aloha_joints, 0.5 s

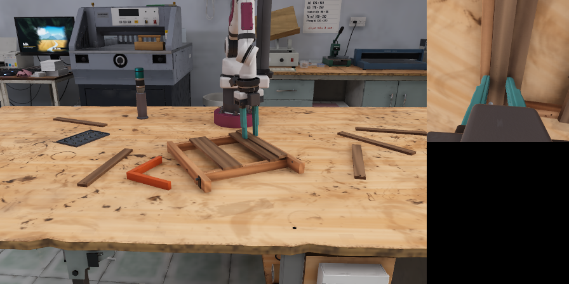R joints -5 29 130 3 27 -37, 291 39 47, -3 6 -100, 43 -90 -7, 26. Camera 1349 -32 384, -94 -4 -33, -4 100 -1
[-0.079, 0.499, 2.268, 0.047, 0.472, -0.638, 0.33]

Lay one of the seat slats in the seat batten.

[-0.140, 0.494, 2.296, -0.109, 0.409, -0.401, 0.25]
